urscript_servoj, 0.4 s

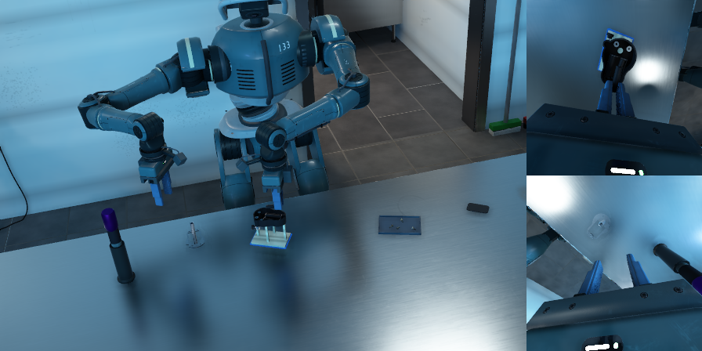R joints 76 67 -68 103 -93 100 -28, 442 -358 172, 0 0 -100, 88 -47 1, 44. L joints 87 -2 -90 62 -92 89 -48, 506 -60 122, -1 1 -100, -92 38 1, 9. Torso joints 339. Base. Camera 1921 -257 1130, -84 10 -54, 18 98 -10
servoj([1.3272, 1.1697, -1.1851, 1.7935, -1.6311, 1.7475, -0.4843]) # right
rq_move(153) # right
servoj([1.5185, -0.0303, -1.5726, 1.0870, -1.6103, 1.5525, -0.8457]) # left
rq_move(235) # left
set_torso([0.339])
set_base([0.000, 0.000, 0.0000])

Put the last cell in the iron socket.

servoj([1.3267, 1.1706, -1.1846, 1.7936, -1.6300, 1.7462, -0.4849]) # right
servoj([1.4933, -0.0582, -1.5873, 1.0524, -1.6282, 1.5171, -0.9382]) # left
rq_move(255) # left
